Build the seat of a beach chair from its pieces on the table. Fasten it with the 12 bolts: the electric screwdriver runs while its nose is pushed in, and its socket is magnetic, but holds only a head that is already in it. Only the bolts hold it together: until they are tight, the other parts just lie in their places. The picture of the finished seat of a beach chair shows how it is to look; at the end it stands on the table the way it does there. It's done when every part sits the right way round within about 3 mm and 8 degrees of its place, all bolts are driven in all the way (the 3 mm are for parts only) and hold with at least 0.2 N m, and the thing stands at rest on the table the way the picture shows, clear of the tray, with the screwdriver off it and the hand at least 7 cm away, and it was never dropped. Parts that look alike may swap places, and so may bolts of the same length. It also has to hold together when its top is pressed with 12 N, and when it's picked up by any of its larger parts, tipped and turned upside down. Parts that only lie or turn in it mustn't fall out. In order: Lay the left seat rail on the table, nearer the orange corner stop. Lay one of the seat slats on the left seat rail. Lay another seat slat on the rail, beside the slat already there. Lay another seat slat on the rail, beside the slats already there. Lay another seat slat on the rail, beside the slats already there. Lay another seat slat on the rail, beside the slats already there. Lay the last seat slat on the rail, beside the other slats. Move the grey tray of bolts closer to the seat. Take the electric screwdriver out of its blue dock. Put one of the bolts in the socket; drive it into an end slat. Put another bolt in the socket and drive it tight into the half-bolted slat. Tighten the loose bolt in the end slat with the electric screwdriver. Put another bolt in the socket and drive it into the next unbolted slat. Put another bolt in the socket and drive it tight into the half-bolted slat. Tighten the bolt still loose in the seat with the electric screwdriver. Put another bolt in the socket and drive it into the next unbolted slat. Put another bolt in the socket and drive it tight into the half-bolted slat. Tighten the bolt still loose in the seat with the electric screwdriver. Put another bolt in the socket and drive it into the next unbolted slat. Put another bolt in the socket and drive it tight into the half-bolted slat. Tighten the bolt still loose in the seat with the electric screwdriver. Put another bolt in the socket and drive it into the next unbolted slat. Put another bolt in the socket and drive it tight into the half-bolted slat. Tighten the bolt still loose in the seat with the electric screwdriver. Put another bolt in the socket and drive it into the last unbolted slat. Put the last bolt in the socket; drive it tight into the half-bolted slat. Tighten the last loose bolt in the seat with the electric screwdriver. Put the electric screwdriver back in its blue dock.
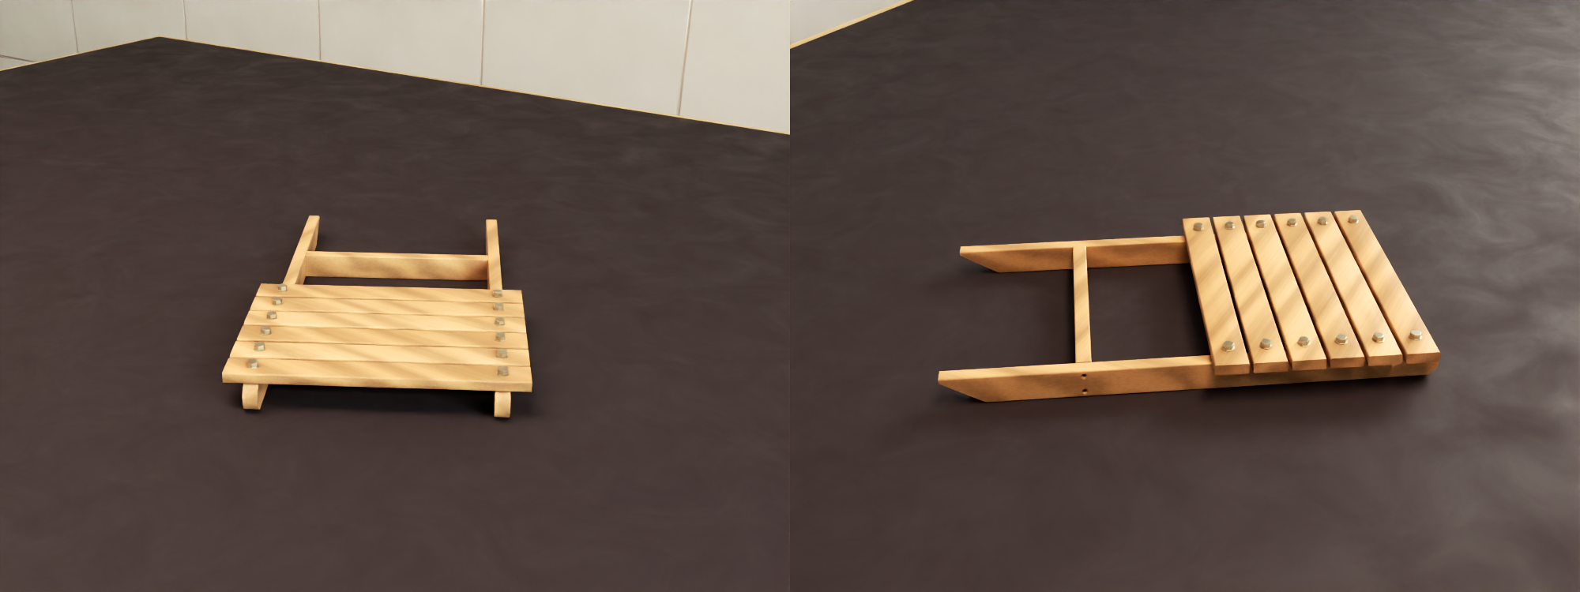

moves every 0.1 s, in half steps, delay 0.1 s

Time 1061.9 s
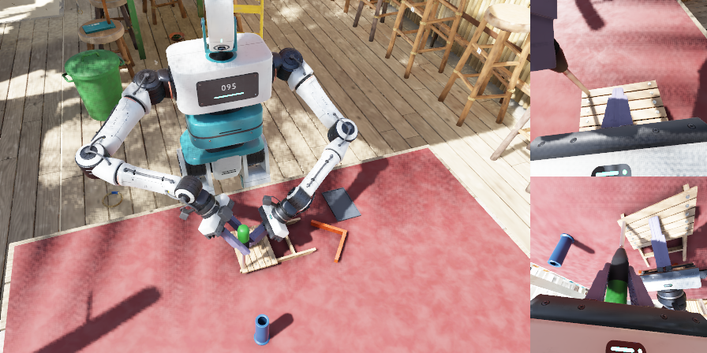C546 R491755427562576481529500596035e378701463 L483785446432570476468501595000e569723523

R501510497
hold
hold
hold
hold
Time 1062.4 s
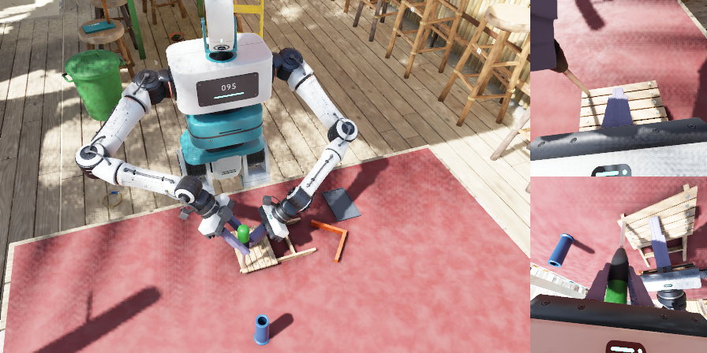C546 R491755427562576481530500596035e378701463 L483785446432570476468501595000e569723523

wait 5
R499508498
R499504498
R501500497
R501500497
hold
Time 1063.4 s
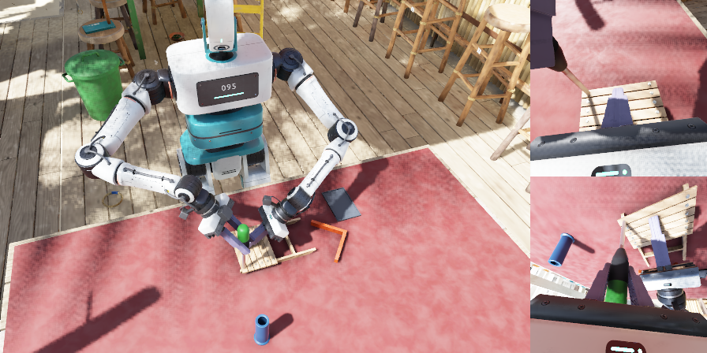C546 R491755427562576481530500596035e378701463 L483785446432570476468501595000e569723523

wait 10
R499498498
R499496498
R495488503
R488476511
